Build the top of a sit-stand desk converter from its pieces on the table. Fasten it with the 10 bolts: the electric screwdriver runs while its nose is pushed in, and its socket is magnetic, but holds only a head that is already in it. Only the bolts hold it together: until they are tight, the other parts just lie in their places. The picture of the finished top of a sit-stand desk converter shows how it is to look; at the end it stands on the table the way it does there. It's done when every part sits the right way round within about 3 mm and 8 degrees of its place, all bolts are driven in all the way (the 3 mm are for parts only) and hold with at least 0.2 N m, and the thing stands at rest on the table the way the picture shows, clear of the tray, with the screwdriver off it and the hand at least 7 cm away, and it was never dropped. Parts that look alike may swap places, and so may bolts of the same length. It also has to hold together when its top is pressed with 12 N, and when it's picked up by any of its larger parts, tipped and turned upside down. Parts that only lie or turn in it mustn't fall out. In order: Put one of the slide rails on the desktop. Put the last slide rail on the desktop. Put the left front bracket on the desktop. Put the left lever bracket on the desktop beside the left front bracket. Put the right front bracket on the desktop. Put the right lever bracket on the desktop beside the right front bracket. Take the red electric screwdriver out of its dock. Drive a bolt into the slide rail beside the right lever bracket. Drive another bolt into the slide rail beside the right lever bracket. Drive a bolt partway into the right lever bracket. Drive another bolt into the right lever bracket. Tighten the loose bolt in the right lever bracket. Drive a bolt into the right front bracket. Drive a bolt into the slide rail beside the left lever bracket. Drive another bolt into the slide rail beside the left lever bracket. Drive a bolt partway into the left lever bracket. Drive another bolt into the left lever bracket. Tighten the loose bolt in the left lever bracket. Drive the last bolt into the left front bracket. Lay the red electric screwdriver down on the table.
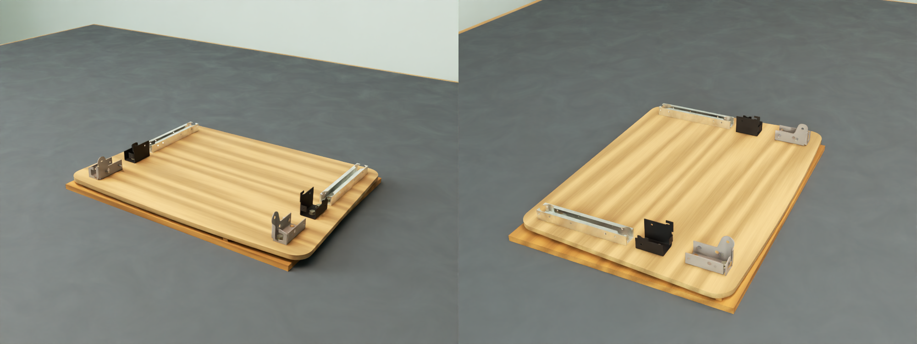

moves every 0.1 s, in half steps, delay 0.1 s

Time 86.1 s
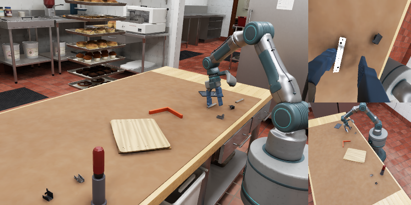C521 R605645631529592475569461439060e622532576

R509488489
R510492490
R510494490
R509492489
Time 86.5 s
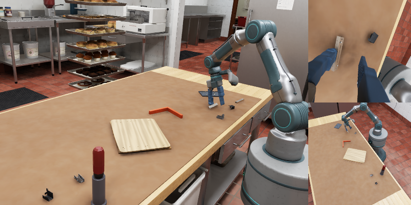C521 R607643630529592475569462439060e623531575

R509486489
R504482493
R501478498
R497482501
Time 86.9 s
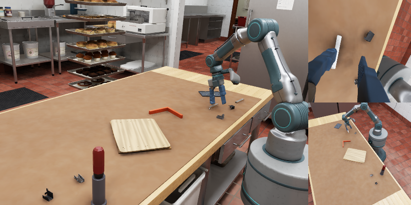C521 R608641628529592475569461439060e624529573

hold
hold
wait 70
R498500499
R496508503500498500500
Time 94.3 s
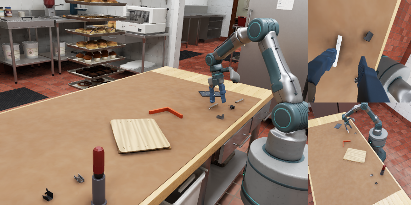C521 R608640629529592475569461439060e624528573

R494518503
R496526503
R501524498
R506514494
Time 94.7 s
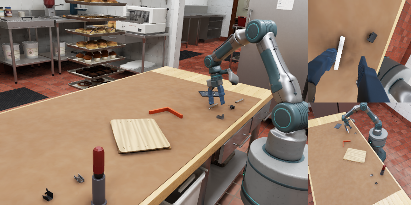C521 R607643630530592475569461440060e623531575

R508504490
R508496490
R509490491
R510488490
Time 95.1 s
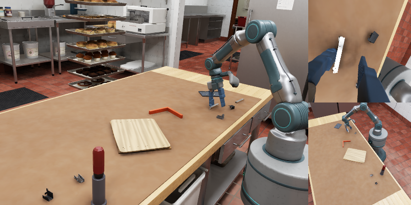C521 R608646629529592475569461439060e623530575

R511486488
R509486491
R506484494
R501480498
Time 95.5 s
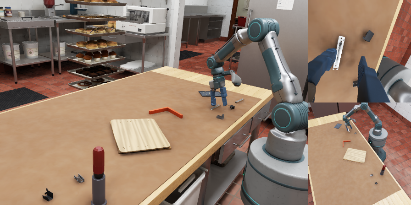C521 R610643627529592475570461439060e625528573

R498480499
R498486499
R499494497
hold
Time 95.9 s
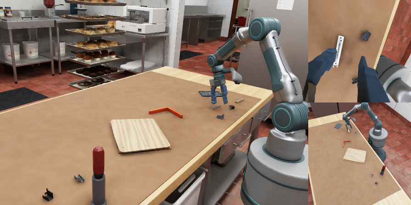C521 R610640627529592475569461439060e625527571

hold
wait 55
R501496498500500500460
R500488500501500498460
R499478502506500494461
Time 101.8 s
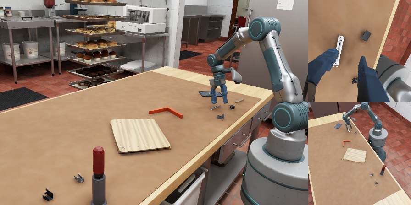C521 R610640627530592475569461439044e625527571

R498474508518496480500
R496476516531492469500
R490482522543488464500
R489484528549486465500
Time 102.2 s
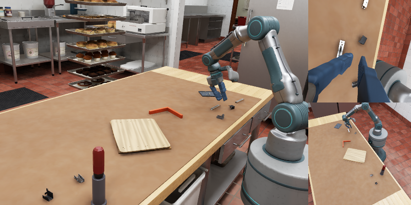C521 R609635630545589490565460436019e622526568

R487488532558480470500
R485490535560474479500
R483502527551474487500
R485518519536478493500
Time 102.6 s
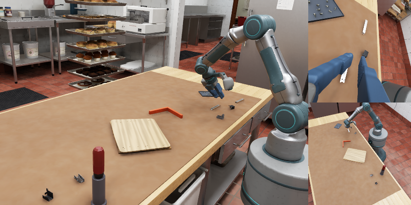C521 R606634637559574532569474432019e615525561

R491536509520486497500
R497544501
R501536498502498501500
R501522498
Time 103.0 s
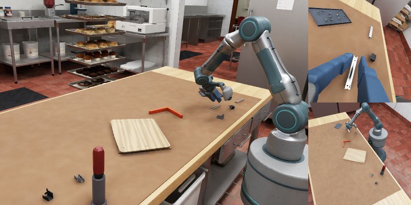C521 R604641640557568546574481435019e611527561

R502508497
hold
hold
hold
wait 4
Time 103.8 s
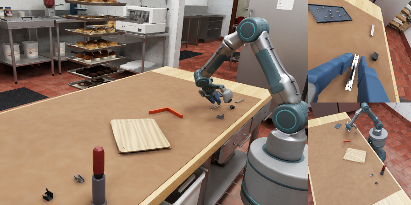C521 R604644639557568546574482436019e610528562

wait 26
R502500497
R503504495
R505506496
R504508497
R501508498
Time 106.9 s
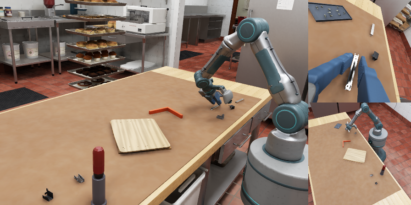C521 R605645639557568547574482436019e610528563

R501508498
R501506498
R501508498
R499508497
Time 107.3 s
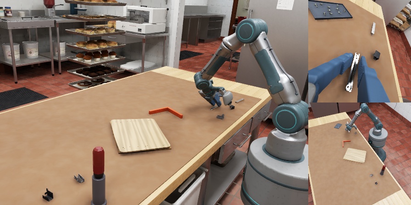C521 R605647639557568547574482436019e609529564

R499506497
R501506498
R503506499
R503506499
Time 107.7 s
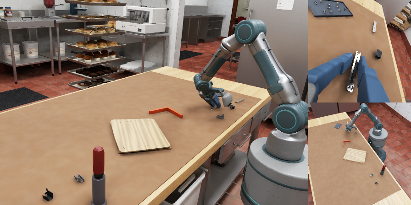C521 R605649639557568547574482436019e608530564

R501498498
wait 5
R503498499500500500489
hold
hold
